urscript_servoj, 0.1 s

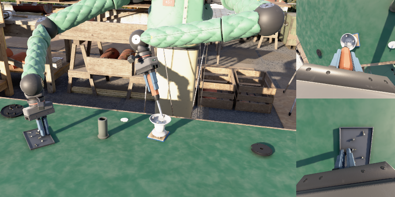R joints 50 56 -66 83 77 -65 -35, 824 -462 20, 13 21 -97, 84 -55 0, 8. L joints 85 19 -104 113 61 -102 56, 661 -33 203, 34 37 -87, -55 -67 -50, 29. Torso joints 769. Base. Camera 1753 144 668, -89 -16 -42, -19 98 3
servoj([0.8640, 0.9741, -1.1467, 1.4469, 1.3513, -1.1386, -0.6049]) # right
rq_move(237) # right
servoj([1.4838, 0.3255, -1.8156, 1.9648, 1.0677, -1.7741, 0.9826]) # left
rq_move(189) # left
set_torso([0.769])
set_base([0.000, 0.000, 0.0000])

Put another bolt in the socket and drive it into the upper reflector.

servoj([0.8600, 0.9717, -1.1470, 1.4424, 1.3497, -1.1335, -0.6073]) # right
rq_move(234) # right
servoj([1.4846, 0.3249, -1.8155, 1.9653, 1.0682, -1.7758, 0.9829]) # left
rq_move(255) # left
set_base([0.000, 0.000, -0.0001])
